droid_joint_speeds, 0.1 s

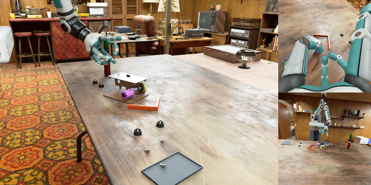R joints -41 40 117 -81 56 -76, 555 162 208, 61 -55 -57, -78 -31 -55, 20, tips 0 -18 132, 111 -36 131, 11 14 132, -10 15 133, -111 -36 131. Torso joints 755. Base. Camera 230 -858 437, 38 86 -35, 92 -40 0

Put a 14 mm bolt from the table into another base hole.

[0.30, -0.17, 0.10, 0.36, -0.16, 1.17, 0.87, 0.000, 0.000, 0.000, 0.000, 0.000, 0.000, 0.000, 0.000, 0.000, 0.000, 0.000, 0.000, 0.010, 0.005, 0.001, 0.000, 0.000, 0.000, 0.00]
